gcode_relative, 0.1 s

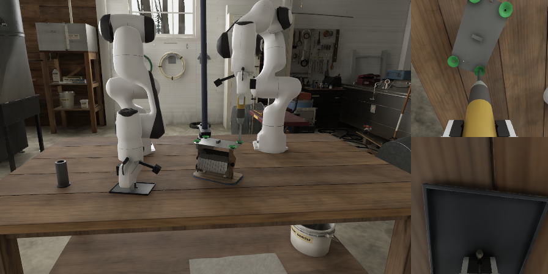R 495 -316 15, 0 0 -100, 99 -11 0, 2. L 410 104 321, 0 0 -100, -98 21 0, 32. Camera 1491 -138 473, -96 9 -27, 9 100 1

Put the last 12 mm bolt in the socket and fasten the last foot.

T1 G91 G1 X0.0 Y0.0 Z3.5 A0.0 B0.0 C0.0 S2.8
T2 G91 G1 X-0.3 Y-0.2 Z2.5 A0.0 B0.0 C0.0 S0.8
